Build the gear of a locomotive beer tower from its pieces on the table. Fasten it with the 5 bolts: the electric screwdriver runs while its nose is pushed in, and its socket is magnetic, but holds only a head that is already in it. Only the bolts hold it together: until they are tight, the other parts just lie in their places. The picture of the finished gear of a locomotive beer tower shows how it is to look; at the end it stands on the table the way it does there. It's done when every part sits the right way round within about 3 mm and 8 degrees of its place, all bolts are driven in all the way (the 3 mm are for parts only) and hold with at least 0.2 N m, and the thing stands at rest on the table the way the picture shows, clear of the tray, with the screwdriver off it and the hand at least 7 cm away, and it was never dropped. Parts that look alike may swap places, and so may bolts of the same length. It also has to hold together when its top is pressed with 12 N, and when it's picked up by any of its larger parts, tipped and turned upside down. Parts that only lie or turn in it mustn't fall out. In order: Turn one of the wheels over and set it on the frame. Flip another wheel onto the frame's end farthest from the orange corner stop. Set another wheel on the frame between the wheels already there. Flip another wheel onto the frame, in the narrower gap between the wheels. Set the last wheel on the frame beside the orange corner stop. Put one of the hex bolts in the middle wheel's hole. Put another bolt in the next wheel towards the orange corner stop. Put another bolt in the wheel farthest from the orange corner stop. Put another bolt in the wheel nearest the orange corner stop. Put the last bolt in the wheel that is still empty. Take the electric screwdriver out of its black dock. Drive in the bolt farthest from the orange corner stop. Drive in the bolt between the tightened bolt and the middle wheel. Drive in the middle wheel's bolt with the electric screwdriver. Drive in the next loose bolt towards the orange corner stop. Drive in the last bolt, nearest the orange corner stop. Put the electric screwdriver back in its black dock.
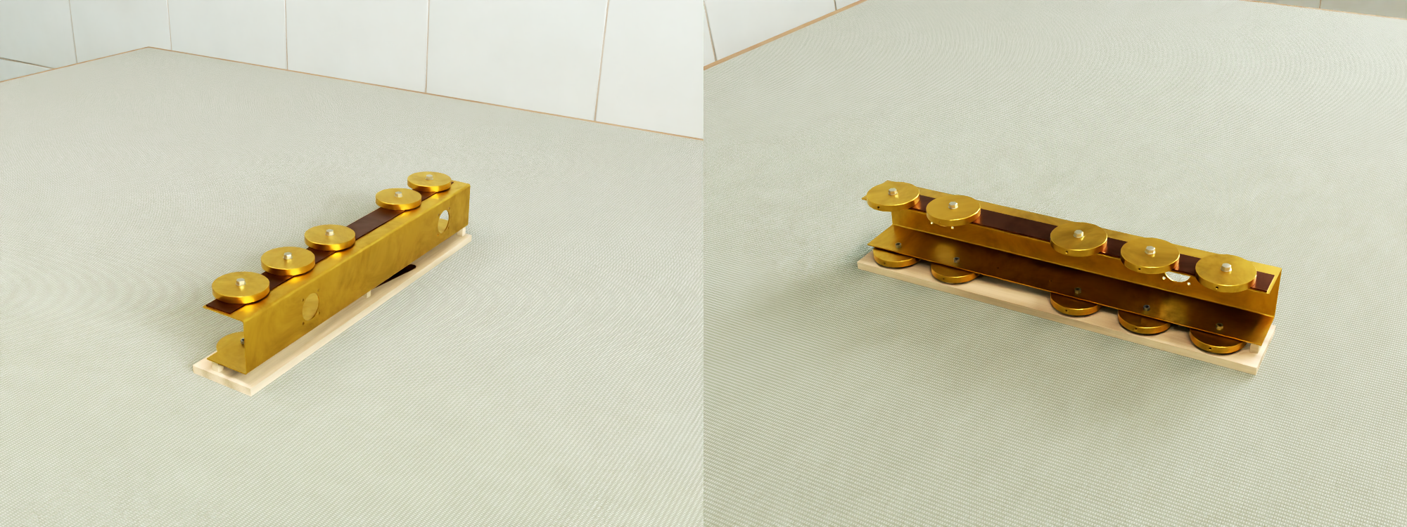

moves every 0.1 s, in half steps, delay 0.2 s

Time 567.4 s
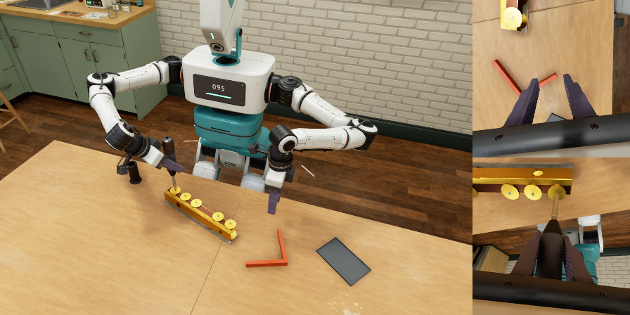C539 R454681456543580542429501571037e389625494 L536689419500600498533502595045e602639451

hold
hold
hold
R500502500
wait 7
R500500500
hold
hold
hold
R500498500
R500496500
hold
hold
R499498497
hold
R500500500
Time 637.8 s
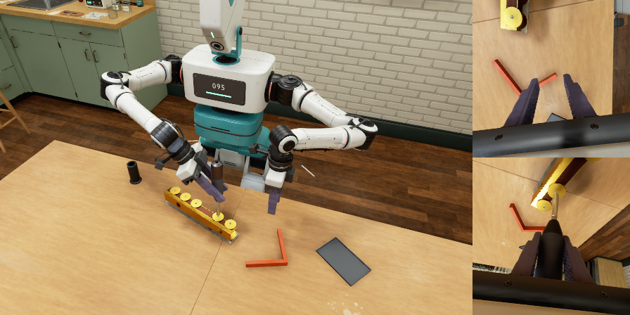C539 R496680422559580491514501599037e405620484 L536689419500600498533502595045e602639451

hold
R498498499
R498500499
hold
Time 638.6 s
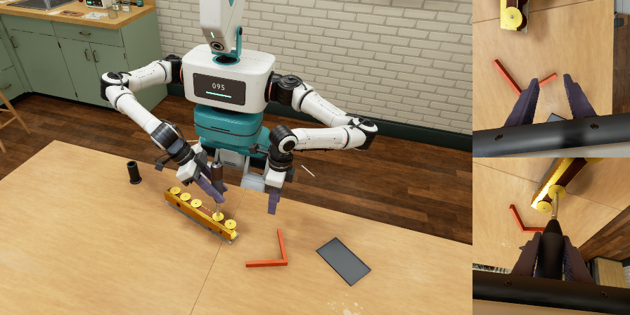C539 R496681422559580491514501599037e405620484 L536689419500600498533502595045e602639451

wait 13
R500500500
hold
hold
hold
hold
hold
hold
hold
hold
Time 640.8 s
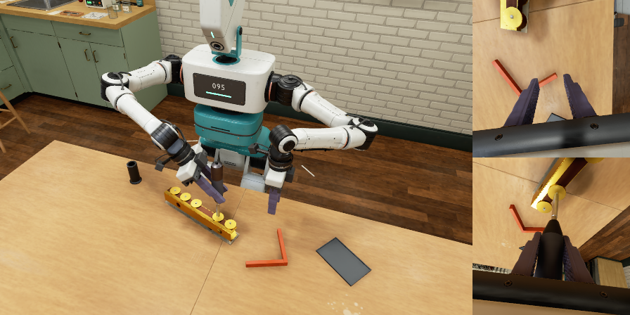C539 R496681422559580491514501599037e405620484 L536689419500600498533502595045e602639451

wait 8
R500496500
hold
hold
R501496503
R501498503
hold
R498500499
hold
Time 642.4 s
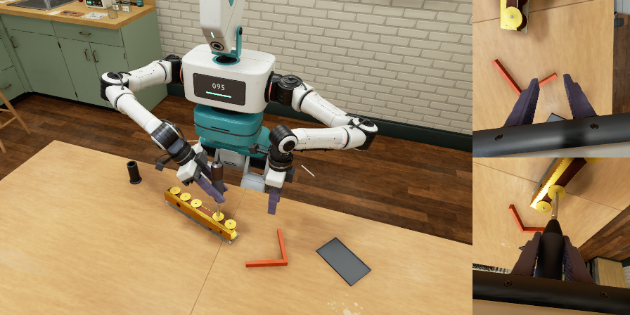C539 R496681422559580491514501599037e405620484 L536689419500600498533502595045e602639451

hold
R500500500
hold
hold
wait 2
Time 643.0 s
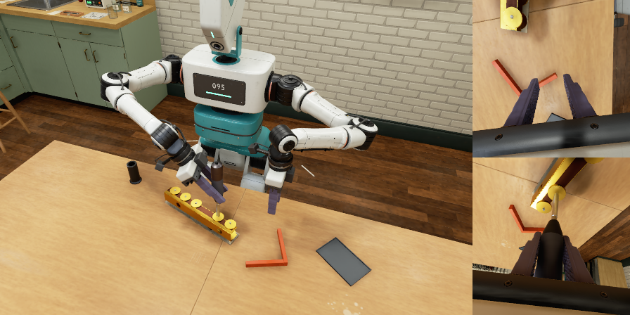C539 R496681422559580491514501599037e405620484 L536689419500600498533502595045e602639451

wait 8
R500502500
R501506498
R501510498
R501510498
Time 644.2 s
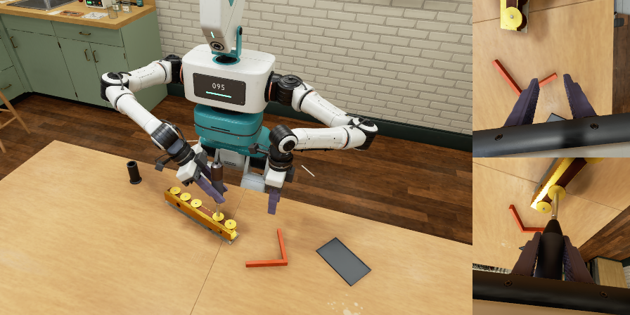C539 R496681422559580491514501599037e405620484 L536689419500600498533502595045e602639451

R500508500
hold
hold
R503508499
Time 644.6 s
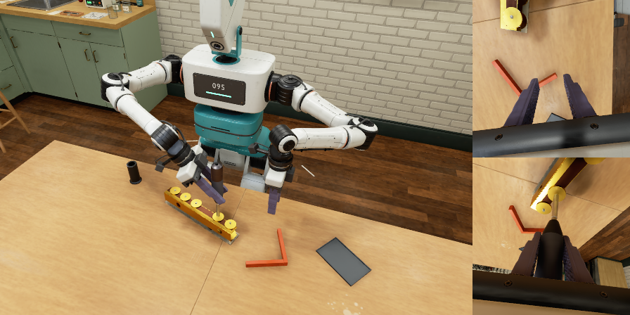C539 R496682422559580491514501599037e405621484 L536689419500600498533502595045e602639451

hold
hold
R502506501
hold
